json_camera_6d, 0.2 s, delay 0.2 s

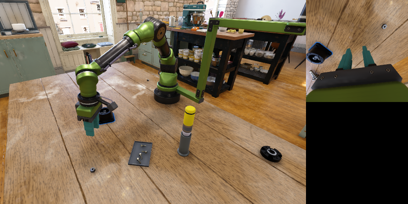R -232 103 586, -13 84 53, -10 52 -85, 34. Camera 494, 1 -85 -52
{"arm": {"position": [-0.232, 0.103, 0.586], "rotation": [0.987, 0.160, -0.020, -0.101, 0.518, -0.849], "gripper": 0.034}}

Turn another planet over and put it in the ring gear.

{"arm": {"position": [-0.226, 0.179, 0.534], "rotation": [0.922, -0.037, 0.384, 0.353, 0.485, -0.800], "gripper": 0.034}}
